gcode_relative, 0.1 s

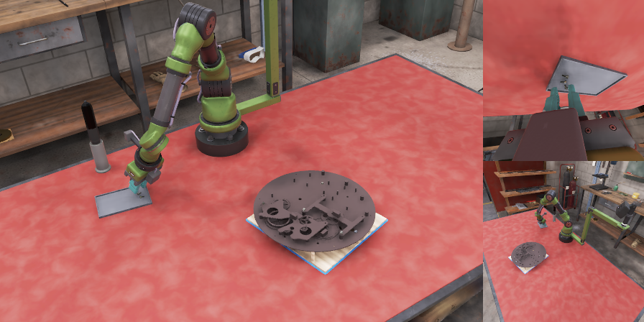R 99 -322 34, -46 -19 -87, 38 -93 1, 20. Camera 1238 -579 917, -72 37 -59, 50 87 -6

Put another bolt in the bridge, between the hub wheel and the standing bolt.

G91 G1 X-0.9 Y-0.5 Z-2.2
